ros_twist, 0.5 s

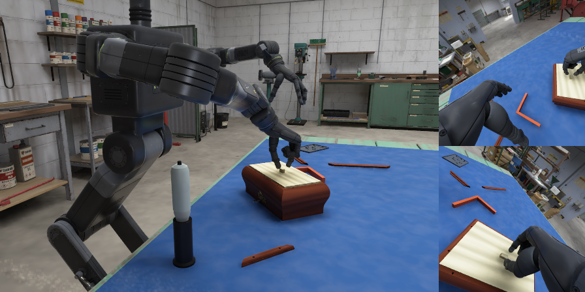R 436 30 122, 1 7 -100, 80 59 5, 7, tips 15 31 124, 15 63 126, 6 44 74, -10 41 65, -21 39 59. L 392 332 277, -5 -25 -97, -98 18 0, 96, tips 15 12 123, 21 -106 124, 4 -106 125, -13 -107 122, -28 -104 102. Base. Camera 571 -902 401, -33 91 -24, 94 33 -1

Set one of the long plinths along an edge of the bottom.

right_twist: {linear: {x: 0.000, y: -0.024, z: 0.055}, angular: {x: 0.00, y: 0.00, z: 0.00}}
right_gripper: {position: 0.007}
right_thumb: {thumb_x: 0.000, thumb_y: 0.000, thumb_z: 0.000}
right_index: {index_x: 0.000, index_y: 0.000, index_z: 0.000}
right_middle: {middle_x: 0.000, middle_y: 0.000, middle_z: 0.000}
right_ring: {ring_x: 0.000, ring_y: 0.000, ring_z: 0.000}
right_little: {little_x: 0.000, little_y: 0.000, little_z: 0.000}
left_twist: {linear: {x: 0.000, y: -0.001, z: 0.000}, angular: {x: 0.00, y: 0.00, z: 0.00}}
left_gripper: {position: 0.096}
left_thumb: {thumb_x: 0.000, thumb_y: 0.000, thumb_z: 0.000}
left_index: {index_x: 0.000, index_y: 0.000, index_z: 0.000}
left_middle: {middle_x: 0.000, middle_y: 0.000, middle_z: 0.000}
left_ring: {ring_x: 0.000, ring_y: 0.000, ring_z: 0.000}
left_little: {little_x: 0.000, little_y: 0.000, little_z: 0.000}
cmd_vel: {linear: {x: 0.000, y: 0.000}, angular: {z: 0.000}}
